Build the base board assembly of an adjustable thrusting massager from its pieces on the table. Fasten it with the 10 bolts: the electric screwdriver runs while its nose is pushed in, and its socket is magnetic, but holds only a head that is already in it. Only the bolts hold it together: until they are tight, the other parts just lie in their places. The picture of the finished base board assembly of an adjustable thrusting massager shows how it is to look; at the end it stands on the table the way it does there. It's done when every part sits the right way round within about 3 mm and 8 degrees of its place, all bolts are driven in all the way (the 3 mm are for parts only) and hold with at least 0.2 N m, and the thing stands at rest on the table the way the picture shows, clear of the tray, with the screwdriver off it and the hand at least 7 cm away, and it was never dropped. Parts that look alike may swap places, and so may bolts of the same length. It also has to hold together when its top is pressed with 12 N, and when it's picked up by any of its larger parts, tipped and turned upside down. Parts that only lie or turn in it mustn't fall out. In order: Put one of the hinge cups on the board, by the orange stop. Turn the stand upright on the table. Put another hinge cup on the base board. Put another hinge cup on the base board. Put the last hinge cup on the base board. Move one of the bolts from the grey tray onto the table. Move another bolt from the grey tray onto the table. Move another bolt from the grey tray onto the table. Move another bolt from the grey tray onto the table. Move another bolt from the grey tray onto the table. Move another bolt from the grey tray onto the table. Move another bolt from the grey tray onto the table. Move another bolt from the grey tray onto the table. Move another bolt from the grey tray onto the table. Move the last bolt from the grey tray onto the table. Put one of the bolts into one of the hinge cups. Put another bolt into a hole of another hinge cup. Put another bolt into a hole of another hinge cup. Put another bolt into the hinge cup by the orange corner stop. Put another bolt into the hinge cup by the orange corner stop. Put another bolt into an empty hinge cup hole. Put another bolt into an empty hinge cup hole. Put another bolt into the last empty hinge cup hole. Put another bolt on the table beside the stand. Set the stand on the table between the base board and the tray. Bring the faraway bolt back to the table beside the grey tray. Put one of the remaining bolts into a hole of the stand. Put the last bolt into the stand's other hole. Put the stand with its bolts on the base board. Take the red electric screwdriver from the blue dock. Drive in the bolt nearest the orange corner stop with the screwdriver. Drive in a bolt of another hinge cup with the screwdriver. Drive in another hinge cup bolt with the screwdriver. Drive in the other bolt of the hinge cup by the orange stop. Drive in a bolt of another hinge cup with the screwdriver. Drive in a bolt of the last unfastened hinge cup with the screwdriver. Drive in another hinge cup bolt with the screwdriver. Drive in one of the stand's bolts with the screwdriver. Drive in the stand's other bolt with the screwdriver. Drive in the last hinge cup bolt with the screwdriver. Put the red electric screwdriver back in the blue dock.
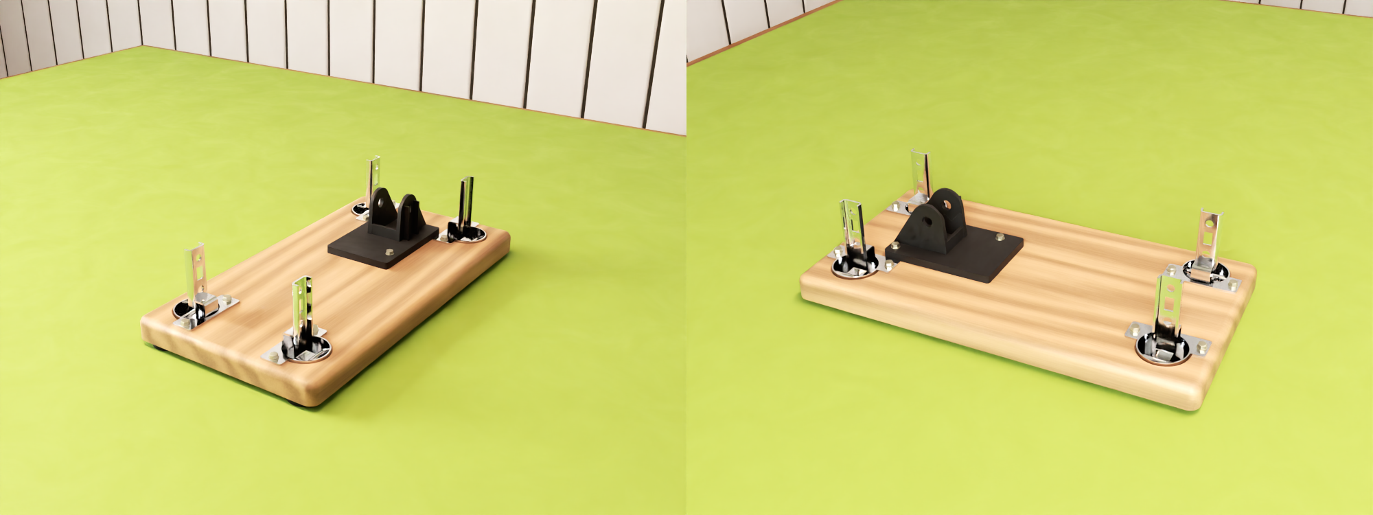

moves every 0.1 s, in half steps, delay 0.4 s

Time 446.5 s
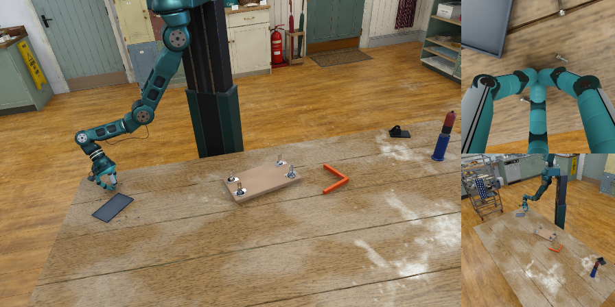C534 R350710520500600500424500565005t500489652i509505652m491505652e398636549

R500492500
R497484503
R493476511
R493476512
R496488507
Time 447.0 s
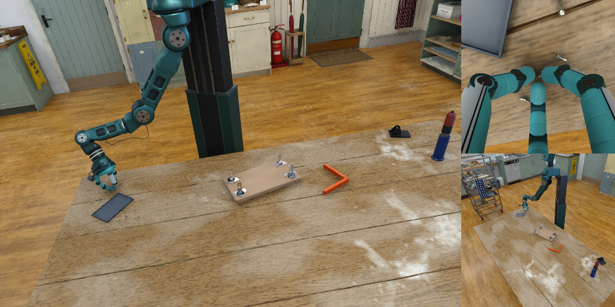C534 R350709520500600500424500565010t500487653i511507652m489507652e398636549

hold
R500500500
hold
hold
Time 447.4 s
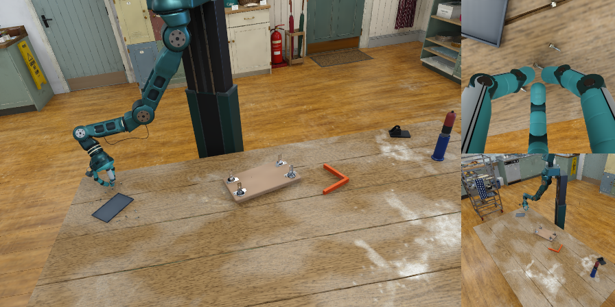C534 R349705522500600500424500565010t500487653i512507652m489507652e399637550

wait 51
B500500502
R503500495500498500500 B500500508
R509500487500496500500 B501500518
R515500474500492500500 B502500530
R519500467500492500500 B503500540
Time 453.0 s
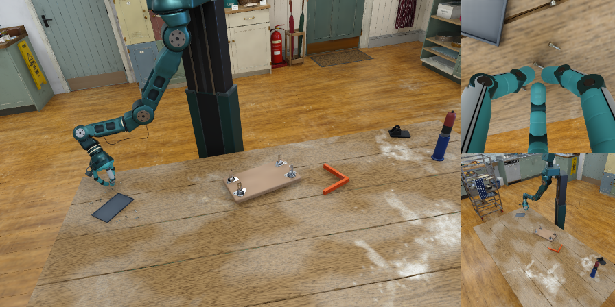C534 R349705522500600500424500565010t500487653i512507652m489507652e399637550

R523500466500492500500 B503500549
R523500472500492500500 B503500557
R524500476500492500500 B504500564
R521500481500492500500 B505500570
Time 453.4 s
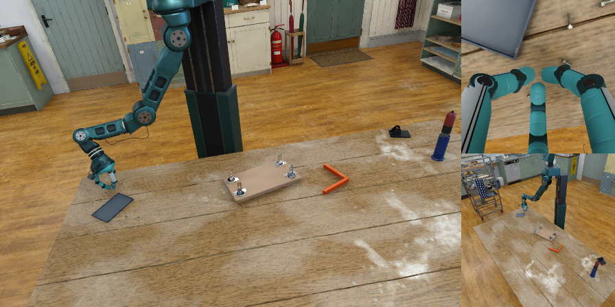C534 R353705514500600500419500559010t500487653i512507652m489507652e401637546

R519500482500492500500 B505500575
R516500485 B505500578
R514500490500496500500 B505500580
R510500497 B505500580
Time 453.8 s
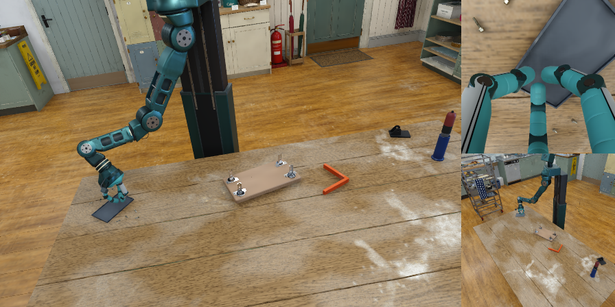C534 R371705491500600500408500539010t500487653i512507652m489507652e410638534

B504500578
B504500575
R492498502500502500500 B504500570
R487500504500504500500 B504500564
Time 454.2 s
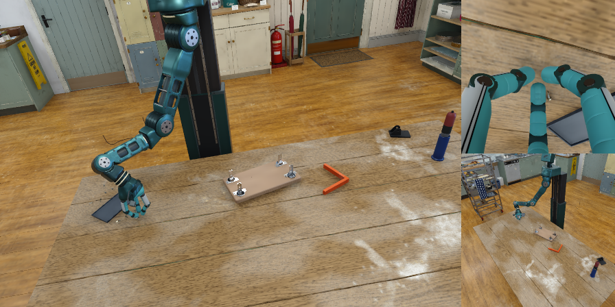C534 R398705469500600500401500512010t500487653i512507652m489507652e423638521

R480500504500504500500 B504500557
R476500505500506500500 B504500549
R473498506500506500500 B503500539
R468500505500508500500 B502500529
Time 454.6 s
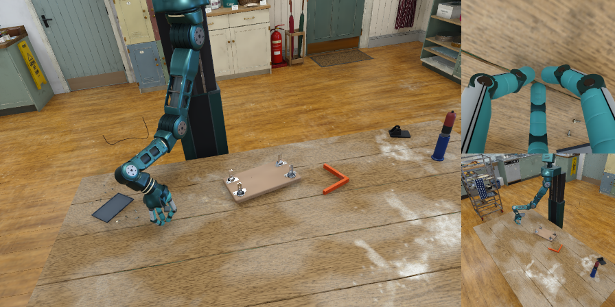C534 R424705458500600500401500489010t500487653i512507652m489507652e437638514

R462500505500510500500 B501500519
R461500508500510500500
R461500508500508500500 B494500498
R462500507500508500500 B482500490
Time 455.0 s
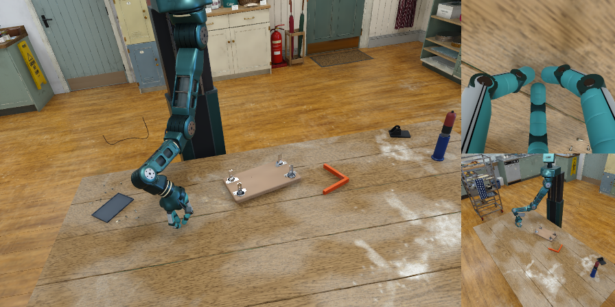C534 R438705454500600500402500478010t500487653i512507652m489507652e445638511

R463498509498508501500 B469501482
R464496513498508499500 B457501476
R469494514498506499500 B448502473
R478496509500504500500 B441502470
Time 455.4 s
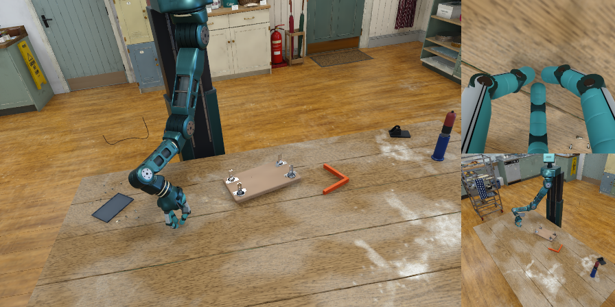C534 R434705455499600500402500482010t500487653i512507652m489507652e443637512

R487500504500504500500 B438502469
R494500502 B438502470
B442502470
R504500499 B448502474
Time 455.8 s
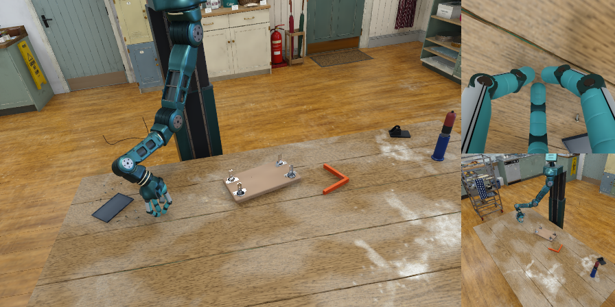C534 R412705474500600500400500494010t500487653i512507652m489507652e429636529

R509502495 B457501479
R516502491501496502500 B469501486
R523502487501494502500 B482501492
R523502485502494499500 B496500496
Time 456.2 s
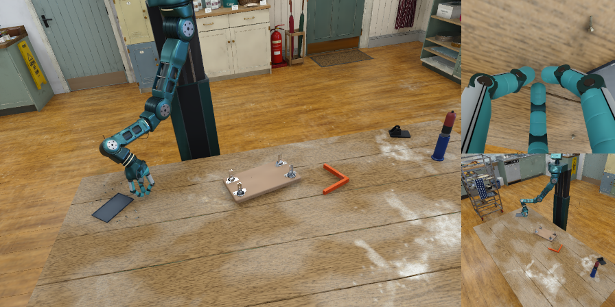C534 R390705504500600499400500505010t500487653i512507652m489507652e413636556

R517502488 B510500491
R501502496500500500500 B524500479
R481502506500506500500 B537499466
R466502512502510499500 B548498456
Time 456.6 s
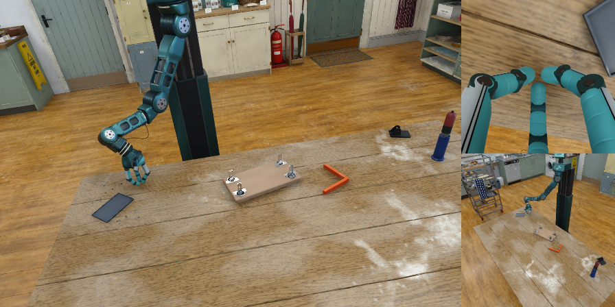C534 R384705520499600499400500508010t500487653i512507652m489507652e408636572

R467502514502510499500 B555498449
R475502514501508502500 B560497446
R485502511 B562497445
R492502507500502500500 B560497448
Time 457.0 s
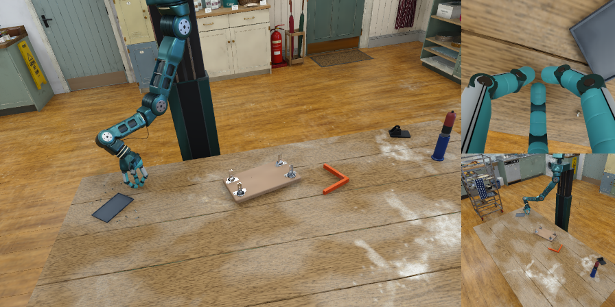C534 R380705514500600499401500513010t500487653i512507652m489507652e407637564

R500500500 B554498453
R505500496500498500500 B545498460
R512498490500494500500 B534499469
R518496484500492500500 B521499481
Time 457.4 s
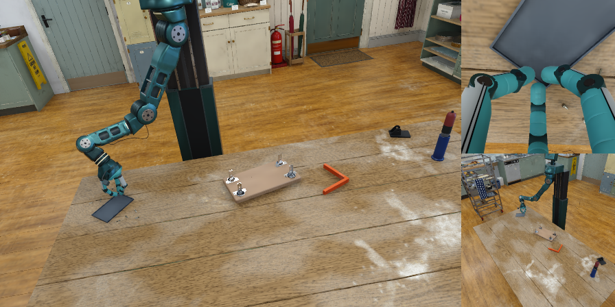C534 R362705503499600500406499534010t500487653i512507652m489507652e399636547

R527496477498492501500 B509500493
R528498477498492501500
R523498480500492500500
R517498487500494500500
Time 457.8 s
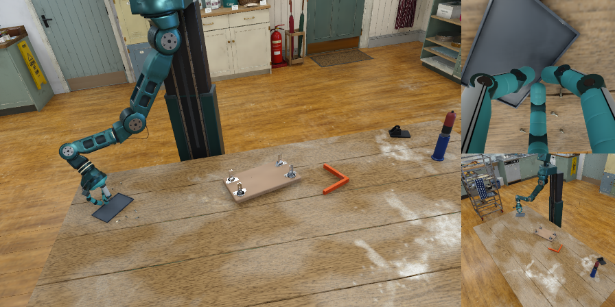C534 R351705492500600500410499544010t500487653i512507652m489507652e392636531

R506500492
hold
hold
hold
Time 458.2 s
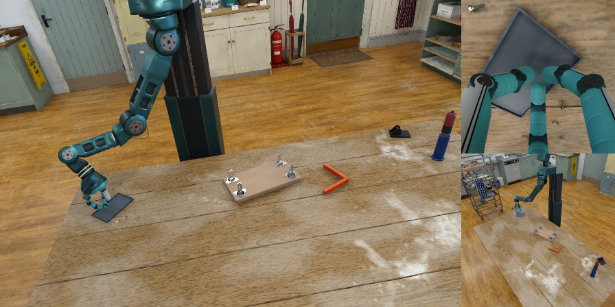C534 R355705486499600500408499540010t500487653i512507652m489507652e394637527

hold
hold
hold
hold
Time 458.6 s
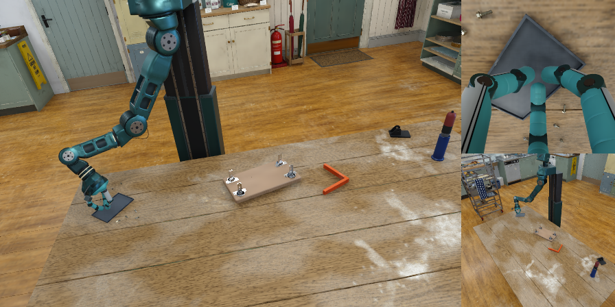C534 R356705484499600500408499539010t500487653i512507652m489507652e394637527

Rt500496501i503502501m496502501
Rt500479506i518510506m482510506
Rt500456507i540523506m460523506
Rt500447502i550529501m449529501
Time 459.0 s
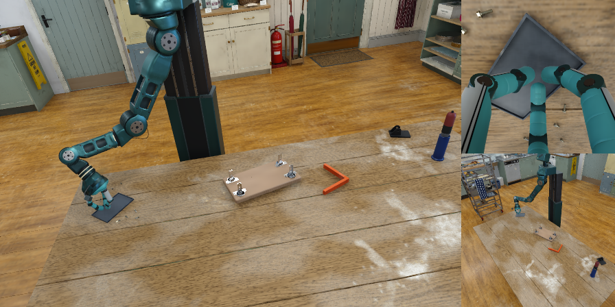C534 R356705485499600500408500539010t500487653i512507652m489507652e394637527

Rt500455495i545526494m455526494
Rt500469492
hold
Rt500492497
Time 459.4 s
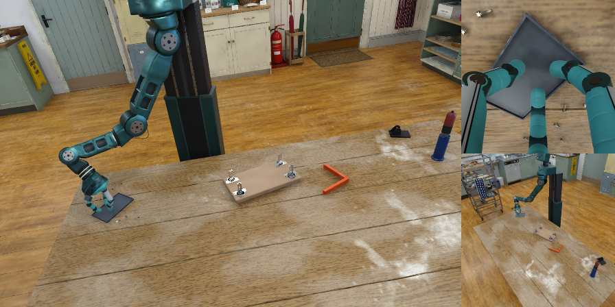C534 R356705485499600500408500539050t500465659i528516658m472516658e394637527

hold
Rt500499500
Rt500503501i499499500m501499500
R502500499t500513500i494497500m506497500
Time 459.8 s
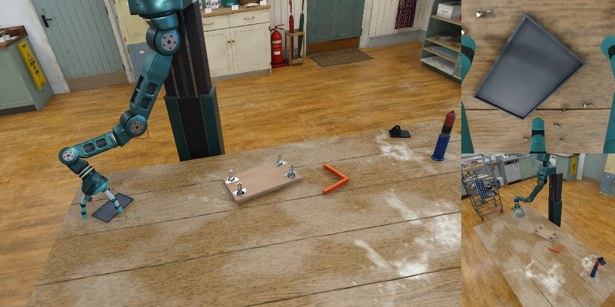C534 R356705485499600500408500539148t500417653i571541653m428541653e394637527

R504498501500502500500t500513500i490494500m510494500
R510496499498506499500t500510500i490494500m510494500
R518496499497510497500t500507500i490494500m510494500
R525496501496512495500t500505500i490494500m510494500
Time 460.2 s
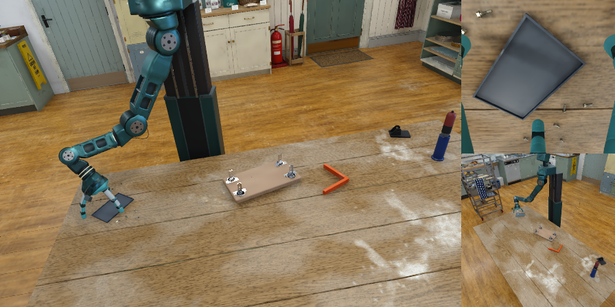C534 R356705485499600500408500539148t500416653i572541653m428542653e394637527

R527494500494514495500t500505500i490494500m510494500
R529494500494516495500t500505500i490494500m510494500
R529496500494516495500t500507500i490494500m510494500
R529498500494516495500t500508500i490494500m510494500
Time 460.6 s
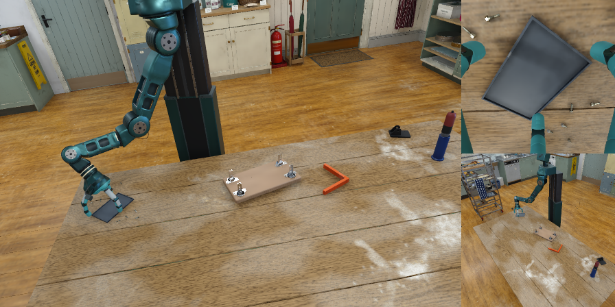C534 R358704484501600498410502544121t500431653i559534653m441534653e397638528

R532498501494516495500t500509500i490494500m510494500
R532500501496516493500t500509500i490494495m510494495
R534504500496516493500t500509500i490494490m510494490
R535506500494518494500t500508500i490494486m510494486
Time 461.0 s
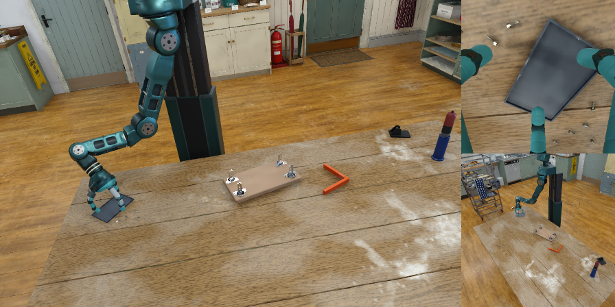C534 R365703484504600494416507554097t500438653i547527653m453527653e402643532

R539506499494518494500t500511496i490494489m510494489
R539508499493520492500t500512491i490494493m510494493
R538510501493520492500t500512488i491495497m509495497
R536512502495520491500t500512488i492495499m509495499
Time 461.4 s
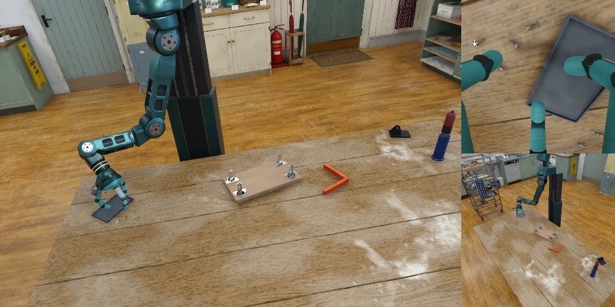C534 R372703484507599490424512564069t500449653i533519646m467519646e409646536

R534514500495518491500t500510492i491495500m509495500
R527512500496514493500t500508496i496497500m504497500
R516510499499508496500t500506499i495497500m504497500
R508508500t500505500
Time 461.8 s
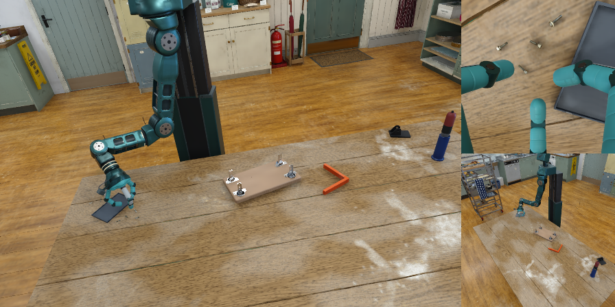C534 R381705484511598484435520573041t500464642i522513637m478513637e417649541

R502508499t500504500
R500506500t500506500
Rt500506500
Rt500506500
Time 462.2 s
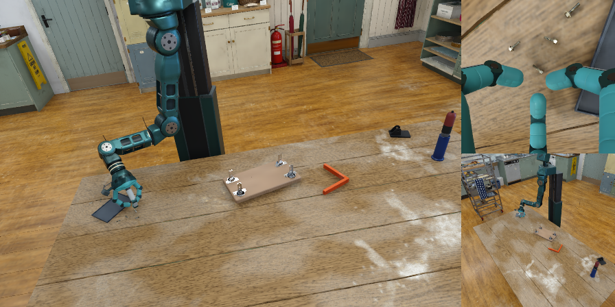C534 R386707483514597481443524578024t500475637i515509637m485509637e422651544

Rt500501499i498499499m502499499
Rt500501500i501500500m500500499
Rt500501500
Rt500498500i504502500m496502500
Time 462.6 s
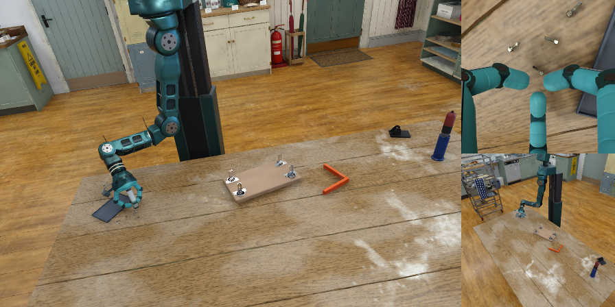C534 R386708484514597481443524578017t500481637i513508637m486508637e423651544

hold
R500500500498502501500t500501500i499499500m500500501
Rt500505499i495497498m505497499
R500498500500500500500t500508496i490494494m510494494
Rt500510493i487492490m513492490
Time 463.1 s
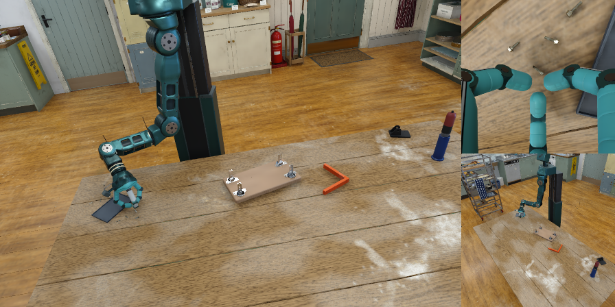C534 R386708484514597481443524578017t500483636i514508637m486508636e423651544

Rt500498502i503502502m498501502
Rt500495504
Ri507504505
hold
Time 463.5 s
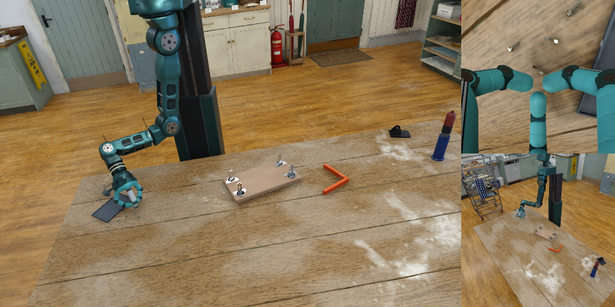C534 R386708484514597480443524579010t500486635i511506635m489507635e423651545

hold
hold
hold
hold
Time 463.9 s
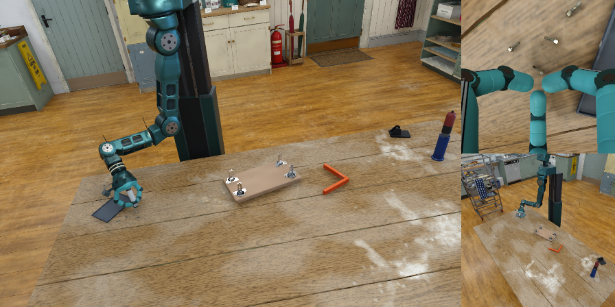C534 R386708484514597480443524579013t500485636i513507636m488507636e423651545

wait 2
R500502500
R501508498
R500516494500502500500
R500520494500504500500
R500520494
R501516496
R502512499
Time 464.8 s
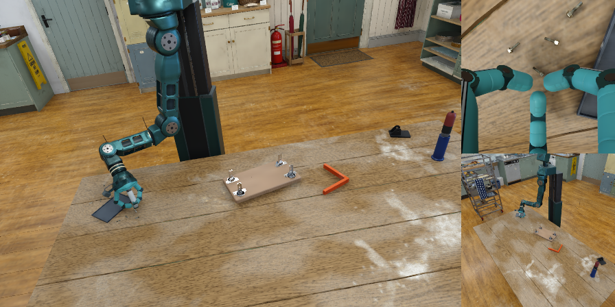C534 R386709483514597480443524579014t500484637i514508636m487508637e423651545

R500510500
R500506500
hold
R500504500t500502500i499499500m501499500
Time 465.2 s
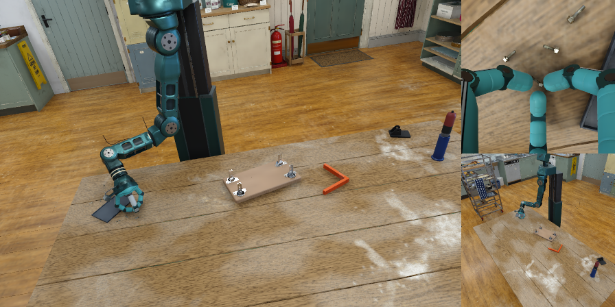C534 R386713482514597480444524580014t500484637i514508636m487508637e422651544

Rt500506500i496498500m504498500
hold
Rt500505500i496498501m504498501
Rt500504500i496498500m504498500
Rt500504500i496498500m500500501
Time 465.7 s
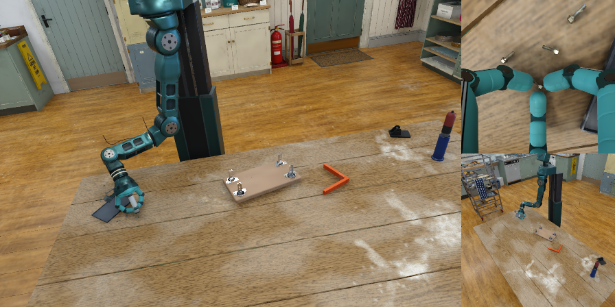C534 R386714482513597480444524580014t500485637i513508636m487507636e422651544

Rt500504501i499500500m499500500
Rt500500499i498499498m503498498
Rt500501498i496497496m506497496
hold
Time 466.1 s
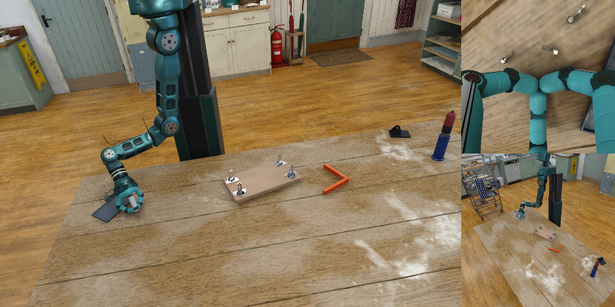C534 R386714482513597480444524580003t500492636i509505637m491505637e422651544

Ri495497496
Rm506497496
hold
hold
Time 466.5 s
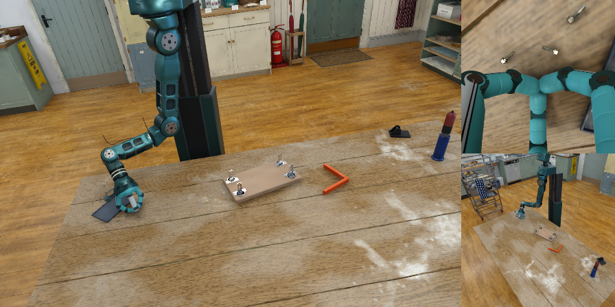C534 R386714482513597480444524580002t500493635i509505636m491505636e422651544

hold
hold
R500500500t500501500i496498497m504497497
R500496500t500500501m504498498
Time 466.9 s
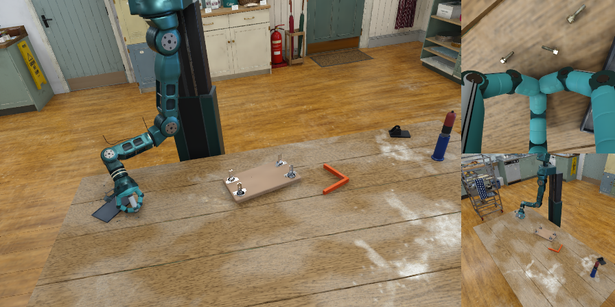C534 R386714482513597480444524580001t500493634i509505636m492505636e422651544

R499488498i497498498m503498498
R497482497502502501500
R490478495507506502500m502499499
R480480489513510502500i498499499
R467480481519514507500
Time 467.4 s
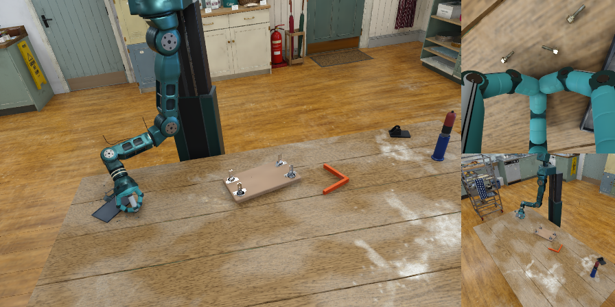C534 R386714482513597480444524580001t500493635i509505636m492505636e422651544

R456480473524516510500
R449480469529520512500i499499499
R441486465533524513500t500501499m501499499
R441490465532524515500i499499499m501499499
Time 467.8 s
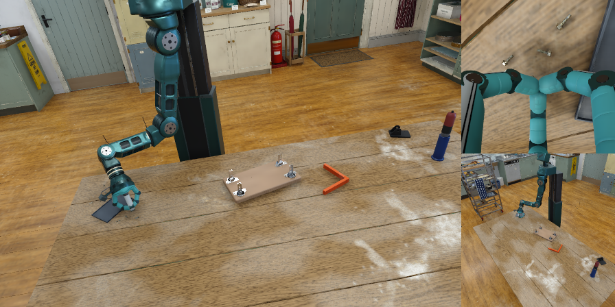C534 R383709481511599486449517584001t500493636i508505636m492505636e421650543

R442496467531524518500i499499499m501499499
R452502473526520517500i499499499m501499499
R469506480516512512500i499499499m501499499
R484508490506506506500i499499499m501499499
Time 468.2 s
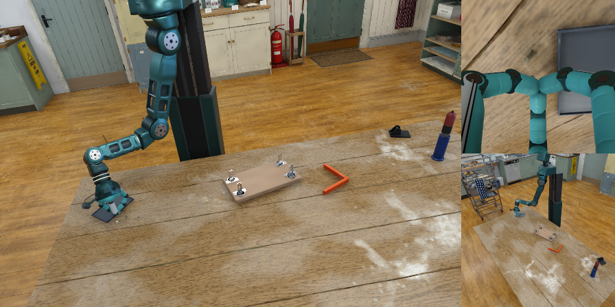C534 R371706474502600508462493592001t500493635i508505636m492505636e413647532

R495506497i499499499m501499499
R500504500i499499499m501499499
Rm501499499
Rm501499499
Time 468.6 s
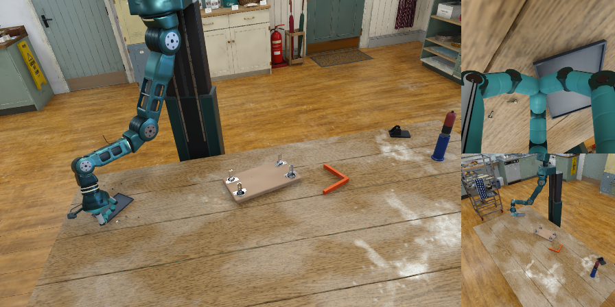C534 R361707470494597525476475594001t500493635i508505636m492505636e406640521

Ri500499499m501499499
Ri500499499m501499499
Ri499498499m501498499
hold
hold
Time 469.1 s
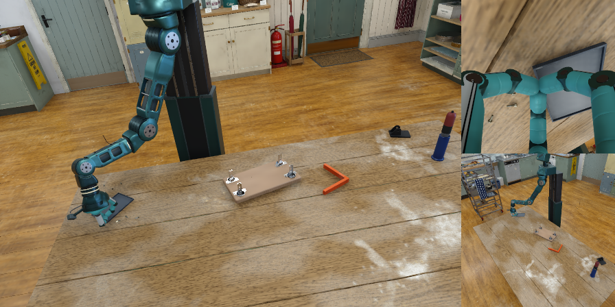C534 R361708470493597525476475594001t500493635i508505636m492505636e405639520

Rm501498499
Rm501498499
Ri499498499m501498499
Rm501498499
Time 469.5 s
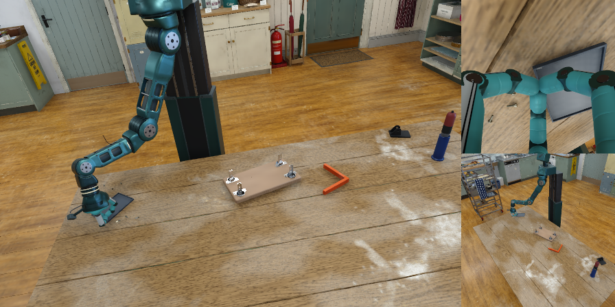C534 R361708470493597524476475594001t500493635i508505636m492505636e405640520

Rm501498499
Rm501498499
Rm501498499
Rm501498499
Rm501498499
Rm501498499
Rm501498499
Rm501498499
Rm501498499
Rm501498499
Rm501498499
Rm501498499
Rm501498499
Rm501498499
Rm501498499
Rm501498499
Rm501498499
Rm501498499
Rm501498499
Ri497498498m503498498
R497502505t500502499i496498497m504498497
R495508510
R495510512
R495512512502500499500
R495512512
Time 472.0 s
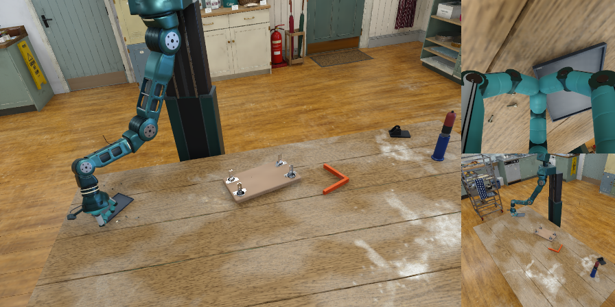C534 R361708470493597524476475594001t500493635i508505636m492505636e405640520

R495512512
R496510507
R499508502
R500504500
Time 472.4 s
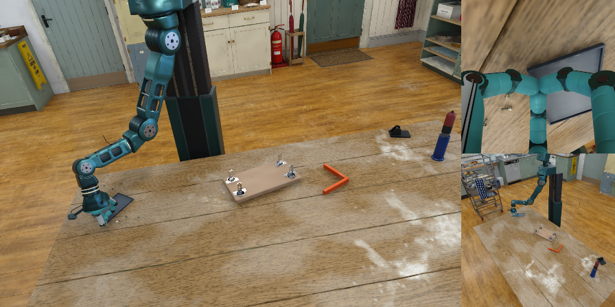C534 R360710472494597525476474594001t500493635i508505636m492505636e405640521

R502504499
R501504498
R501502496
R501498496
